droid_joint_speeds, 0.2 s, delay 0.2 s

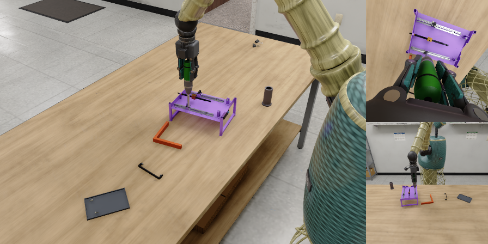R joints 146 4 -39 109 25 -44 55, 599 -566 257, -1 -1 -100, -95 32 1, 35. Torso joints 608. Base. Camera 414 646 946, 14 -78 -61, -99 -15 -3

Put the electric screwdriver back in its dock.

[0.00, 0.00, 0.00, 0.00, 0.00, 0.00, 0.00, 1.00, 0.000, 0.000, 0.000, 0.00]
